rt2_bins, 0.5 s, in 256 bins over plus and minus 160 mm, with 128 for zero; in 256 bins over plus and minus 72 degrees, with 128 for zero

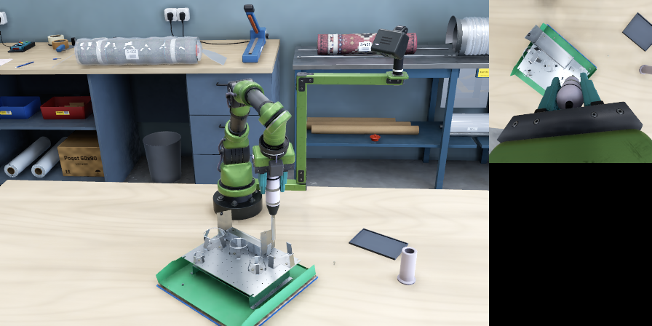R 396 151 296, -31 -7 -95, -25 97 1, 38. Camera 1553 246 907, -90 -13 -42, -12 99 -4

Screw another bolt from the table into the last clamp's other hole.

0 104 46 128 128 128 124 178
